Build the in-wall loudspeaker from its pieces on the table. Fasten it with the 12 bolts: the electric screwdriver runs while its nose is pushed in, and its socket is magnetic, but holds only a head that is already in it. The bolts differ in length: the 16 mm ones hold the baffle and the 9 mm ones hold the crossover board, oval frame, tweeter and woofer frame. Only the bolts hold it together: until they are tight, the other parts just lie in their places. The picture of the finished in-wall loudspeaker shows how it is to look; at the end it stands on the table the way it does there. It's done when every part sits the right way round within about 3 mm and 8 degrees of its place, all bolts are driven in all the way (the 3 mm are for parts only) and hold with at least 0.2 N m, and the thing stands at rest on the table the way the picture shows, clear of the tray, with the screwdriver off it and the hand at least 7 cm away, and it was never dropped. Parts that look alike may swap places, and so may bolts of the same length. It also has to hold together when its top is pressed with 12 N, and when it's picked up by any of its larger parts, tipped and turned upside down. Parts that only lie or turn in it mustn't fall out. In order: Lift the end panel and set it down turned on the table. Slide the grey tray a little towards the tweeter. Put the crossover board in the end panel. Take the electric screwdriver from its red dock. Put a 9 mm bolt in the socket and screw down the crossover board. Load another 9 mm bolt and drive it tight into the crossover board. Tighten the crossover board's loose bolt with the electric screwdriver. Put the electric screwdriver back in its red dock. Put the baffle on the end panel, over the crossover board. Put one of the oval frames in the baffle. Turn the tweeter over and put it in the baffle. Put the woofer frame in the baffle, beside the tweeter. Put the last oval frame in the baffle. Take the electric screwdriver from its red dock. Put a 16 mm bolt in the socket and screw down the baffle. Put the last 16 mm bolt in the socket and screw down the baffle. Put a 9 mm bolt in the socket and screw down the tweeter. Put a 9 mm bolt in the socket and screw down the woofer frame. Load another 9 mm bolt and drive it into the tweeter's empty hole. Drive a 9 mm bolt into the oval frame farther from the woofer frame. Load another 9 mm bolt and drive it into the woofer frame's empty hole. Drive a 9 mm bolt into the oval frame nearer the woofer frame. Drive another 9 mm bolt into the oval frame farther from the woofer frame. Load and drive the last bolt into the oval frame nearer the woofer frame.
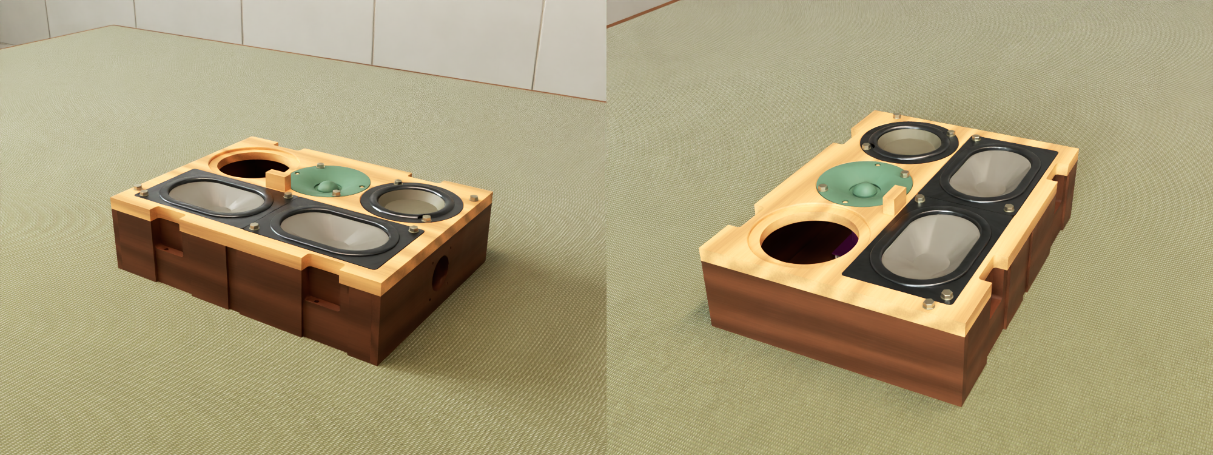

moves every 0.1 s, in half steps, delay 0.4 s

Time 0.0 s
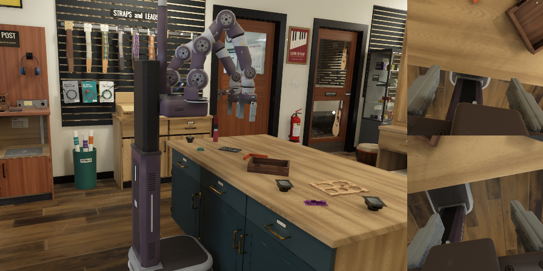C511 R556560659500600500544500410094e523441658 L547567745500600500543500410094e504455744

R498498501 L498498501
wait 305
R496500501 L496500501
R496510501e500512500 L496512501e500512500
R498528501e500530500 L498528501e500530500
R498544501e497546499 L498544501e498546501
R497552499e496554499 L497552499e497554499
R497554499e496556499 L496554499e498556501
R498550501e498554501 L498550501e498554501
R496542501e498544501 L498542501e500546500
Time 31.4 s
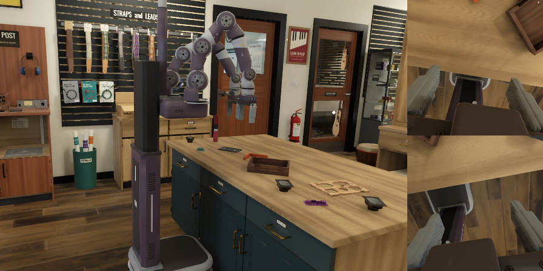C511 R556563659499600500544500410094e524444658 L547570745500600500543500410094e504458744

R498526501 L498528501
R498510501
hold
hold
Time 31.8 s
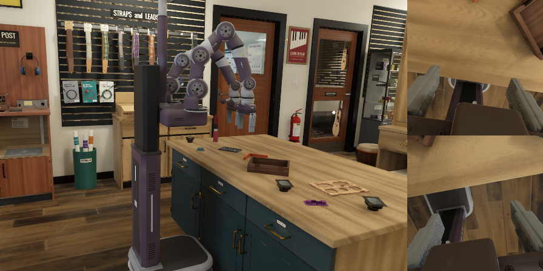C511 R556575659499600500544500410094e523456658 L547581745500600500543500410094e504469744

hold
hold
hold
hold
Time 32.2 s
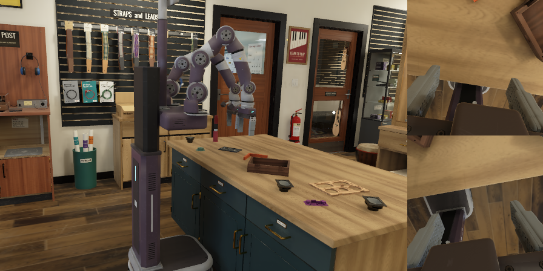C511 R556578659499600500544500410094e524459658 L547585745500600500543500410094e504473744

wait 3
R501504504500502500460
R510514511500506500460
R522526522500512500460
R534536531499516498480
R545544538499520498500
R551552544501524497500
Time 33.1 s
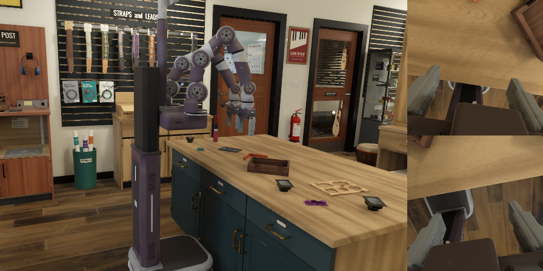C511 R556579659499600500543500410074e524459658 L547585745500600500543500410094e504473744

R554556547502528499500
R557560548501530497500
R557560550501532497500
R557560550501534497500
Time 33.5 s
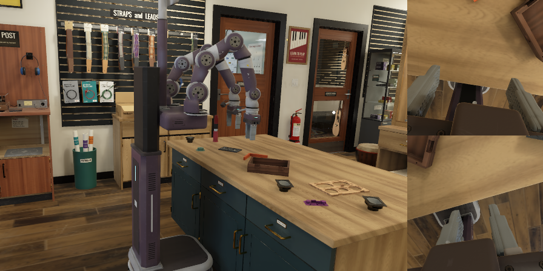C511 R564588666499600499531499405038e534466662 L547585745500600500543500410094e504473744

R557560550501534497500
R557560550501534497500
R557558548501534497500
R552556546501534497500
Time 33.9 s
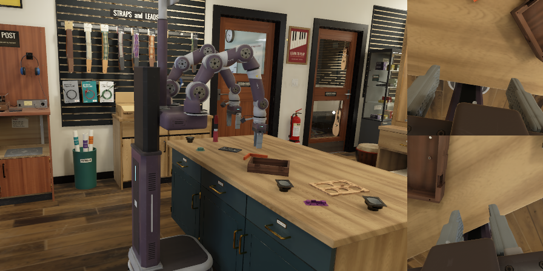C511 R575599675499600499512500401038e547478669 L547585745500600501543500410094e504473744

R543556538501528497500
R525554525501518497500
R513544513501510497500
R503534503
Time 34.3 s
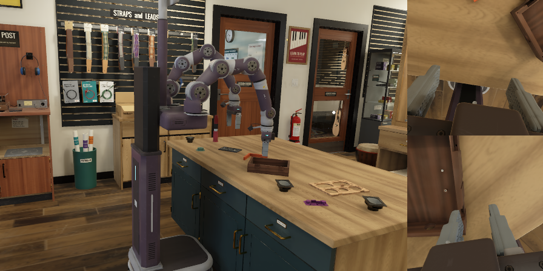C511 R589614686499600499485499401038e556493676 L547585745500600501543500410094e504473744

R500522500
hold
hold
hold
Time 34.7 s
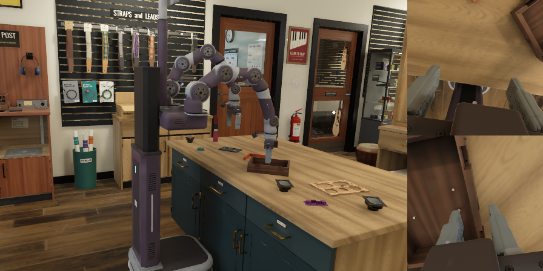C511 R594624690499600499473499404038e561505680 L547585745500600500543500410094e504473743

hold
hold
hold
hold
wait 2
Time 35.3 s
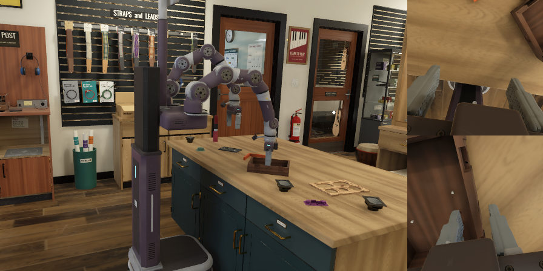C511 R594627690500600500473500404038e562508680 L547585745500600500543500410094e504473744

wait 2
R498500501
R498506501
R498508501
R498510501
R498510501
R498510501
R498510501
R498510501
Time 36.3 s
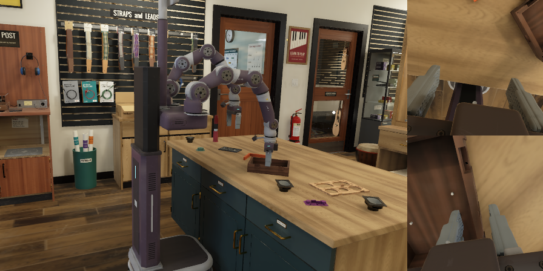C511 R594628690500600500473500404038e562509680 L547585745500600500543500410094e504473744

R498510501
R498510501
R498510501
R498508501
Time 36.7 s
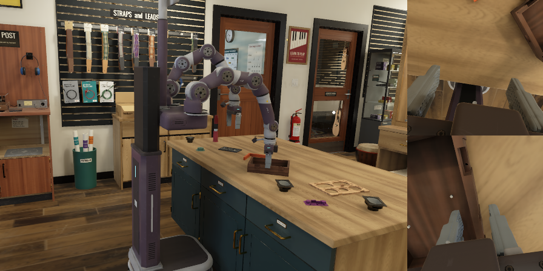C511 R594630691500600500473500404038e563511680 L547585745500600500543500410094e504473744

R498508501
R498506501
hold
hold
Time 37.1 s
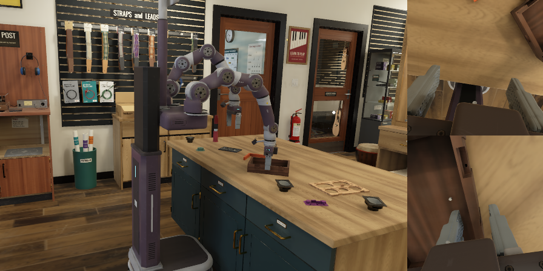C511 R594633691500600500473500404038e563514680 L547585745500600500543500410094e504473744

R497498499500500500462
hold
hold
hold
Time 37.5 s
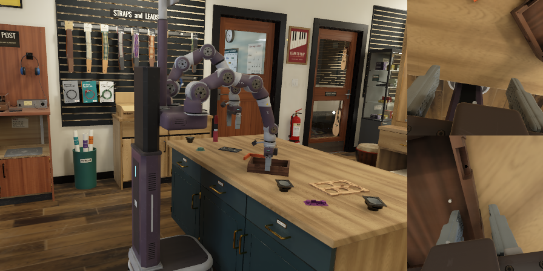C511 R594635691500600500473500404038e563515681 L547585745500600500543500410094e504473744

hold
hold
hold
hold
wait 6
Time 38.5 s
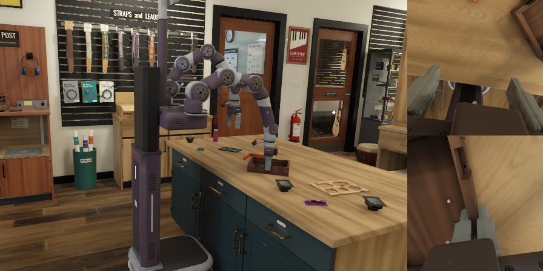C511 R594635691500600500473500404011e563515680 L547585745500600500543500410094e504473744

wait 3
R498488501
R498472501
R494464506502506499500
R484466510502518499500
R472476512502528499500
R467488514502534499500
R461496515502536499500
R460496518502536499500
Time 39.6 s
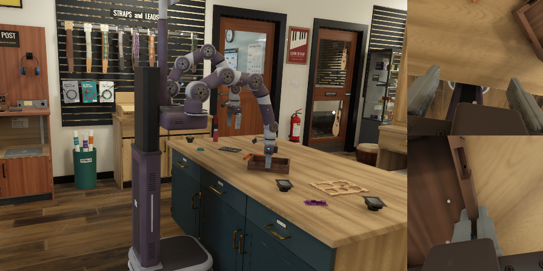C511 R594631691500600499471499404011e562512681 L548585745500600500543500410094e504473744

R460496518503536501500
R460496518503538501500
R459496516502538499500
R462496517504538499500
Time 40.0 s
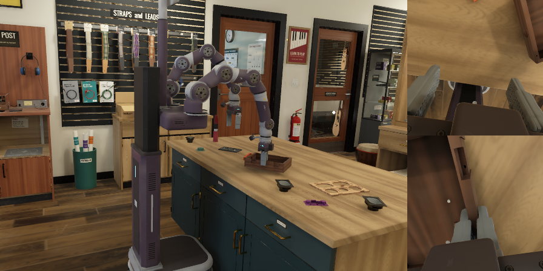C511 R587629693500600499449499414011e560508683 L547585745500600500543500410094e504473744

R459496516502536499500
R460494518502536499500
R462496517502536499500
R461498515502536499500
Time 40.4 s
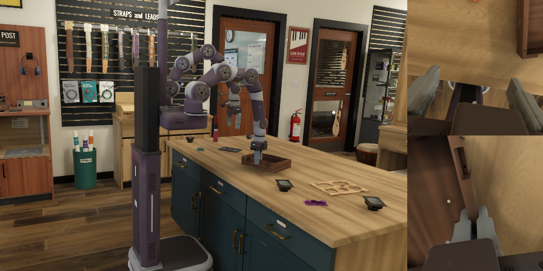C511 R581628696500600499429499429011e557505687 L547585745500600500543500410094e504473744

R467498514502532499500
R470500512502526499500
R479508507501516497500
R487516505501508497500
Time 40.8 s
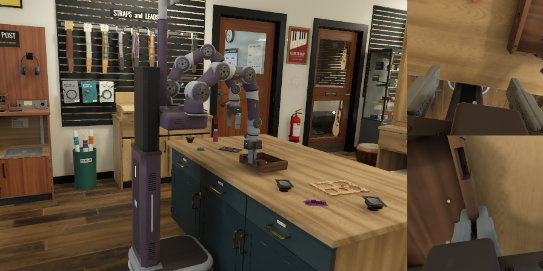C511 R571628700500600500411500455011e554504691 L547585745500600500543500410094e504473743

R494516502
hold
hold
hold
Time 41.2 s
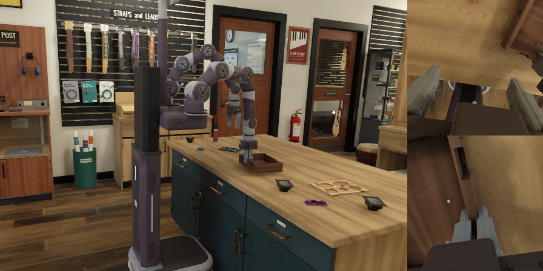C511 R566629703499600500404500473011e552504694 L547585745500600500543500410094e504473744

R498496501499500498500
hold
hold
hold
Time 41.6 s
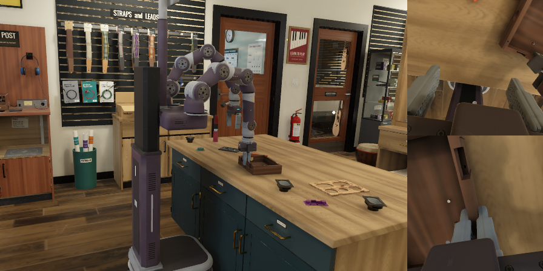C511 R565632703500600501403500474011e552506694 L547585745500600500543500410094e504473744

R499496498501502496500
hold
R498496501499500498500
hold
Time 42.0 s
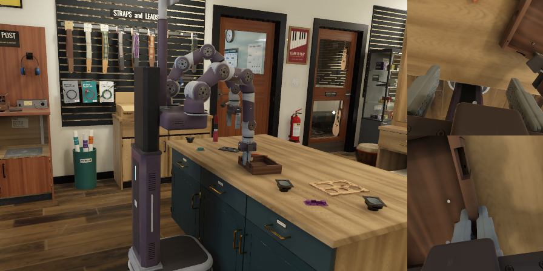C511 R565632703499600500403499474011e552506695 L547585745500600500543500410094e504473744

R500496500
hold
hold
hold
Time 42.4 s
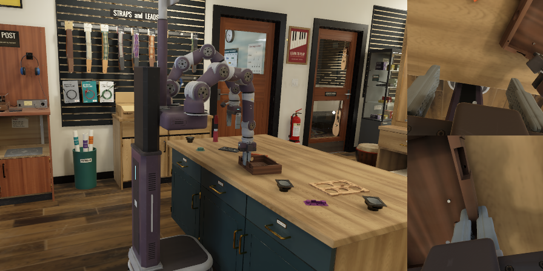C511 R565632703500600500403500475011e552506695 L547585745500600500543500410094e504473744

hold
R500498500
R500502500501500497500
R500506500
R500506500
R500504500
R498504501
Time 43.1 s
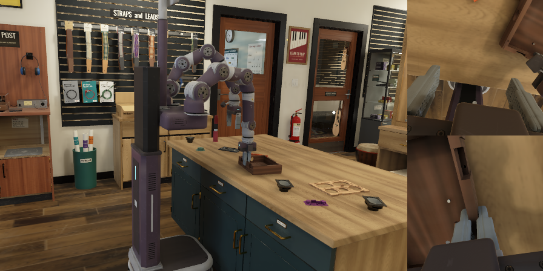C511 R565632703500600500403500475011e552507695 L547585745500600500543500410094e504473744

R497502499
hold
R500498500
hold
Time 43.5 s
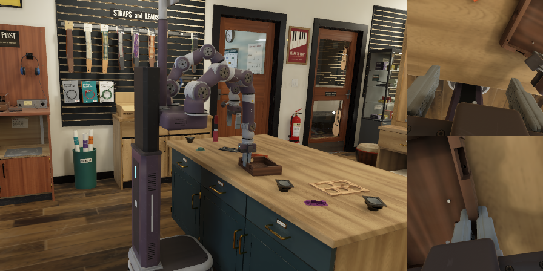C511 R565634703500600500403500475011e552508695 L547585745500600500543500410094e504473744

hold
hold
hold
hold
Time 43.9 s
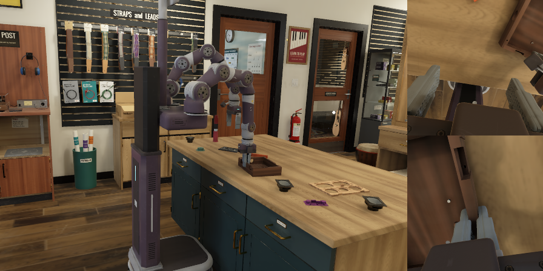C511 R565635703500600500403500475011e552509695 L547585745500600500543500410094e504473744

hold
hold
hold
hold
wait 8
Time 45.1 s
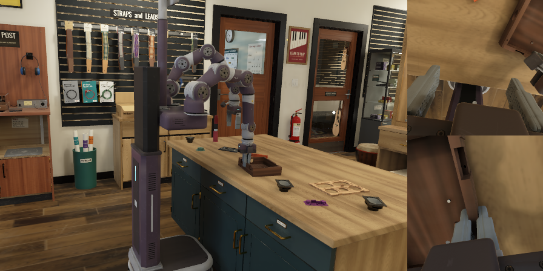C511 R565635703500600500403500475011e552509695 L547585745500600500543500410094e504473744

hold
hold
hold
hold
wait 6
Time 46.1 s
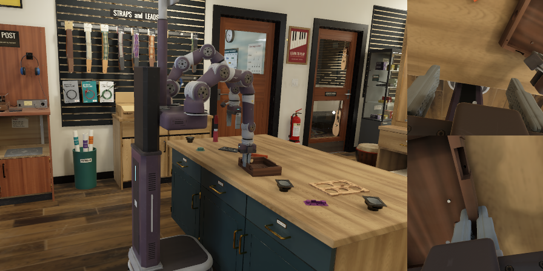C511 R565635703500600500403500475011e552509695 L547585745500600500543500410094e504473744

hold
hold
hold
hold
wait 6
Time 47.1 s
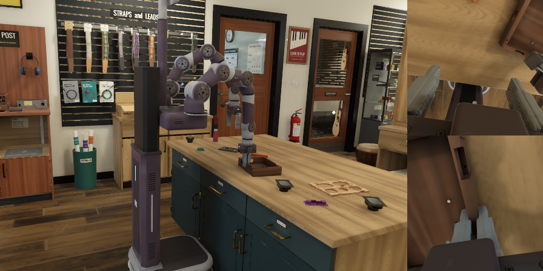C511 R565635703500600500403500475011e552509695 L547585745500600500543500410094e504473744

hold
hold
hold
hold
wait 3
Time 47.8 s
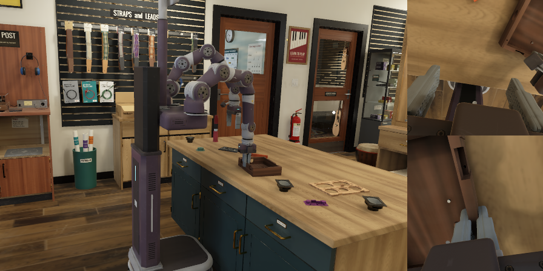C511 R565635703500600500403500475011e552509695 L547585745500600500543500410094e504473744

hold
hold
hold
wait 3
R500500500500500500527 L498500501500498500460
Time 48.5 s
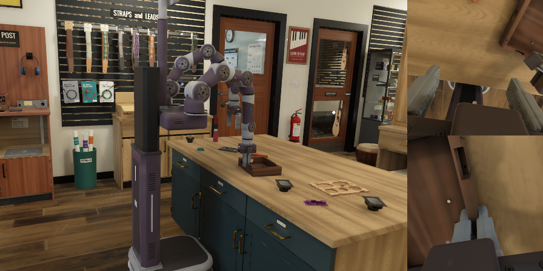C511 R565635703500600500403500475011e552509695 L547585745500600500543500410094e504473744

L497504510500492500460
L496508520500482500460
L496514533500472500460
R497494499 L497520541500462500474
R497470499 L496524550499454498500
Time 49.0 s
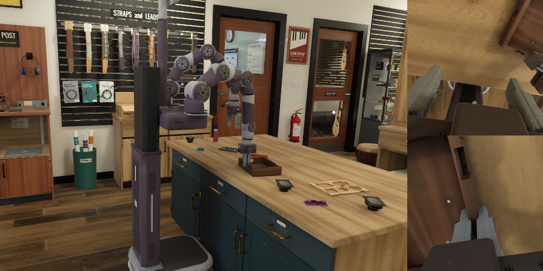C511 R565635703500600500403500475012e552509695 L547585745500600500544500410077e504473744

R497444499 L496528556501450497500
R497434499 L495530561502448499500
R497440499 L495532561502446499500
R500454500 L497532560502446499500
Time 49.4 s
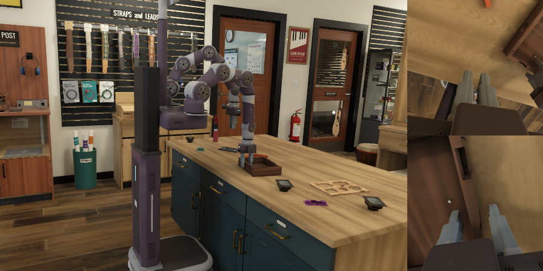C511 R565635703500600500403500475038e552509695 L547587750500600500557500418010e506475747

R500468500 L497532560502446499500
R498482501 L498532562500446500500
L496532563500446500500
R497498499 L496532563502446499500
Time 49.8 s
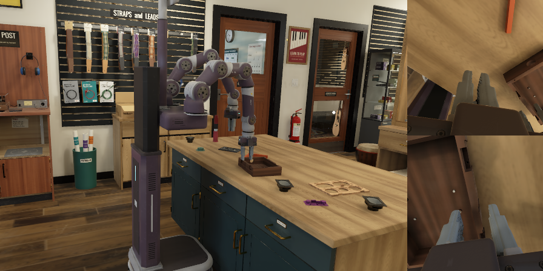C511 R565624703501600500403501475038e549498693 L547594762500600500582500443010e508480755

L496532563504446499500
L496534563502446499500
L496534563502448499500
L496534563502448499500
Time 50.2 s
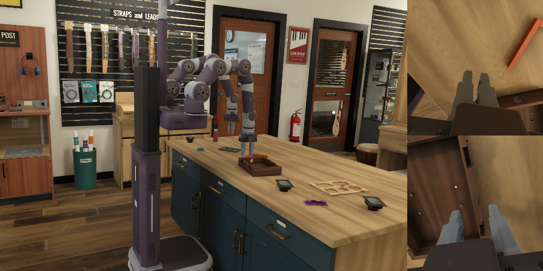C511 R565619703500600500403500475038e548494692 L547602777500600499599500484010e511486764

L496534563501446497500
L497534565501446497500
L497534566502446499500
L497534566502446499500
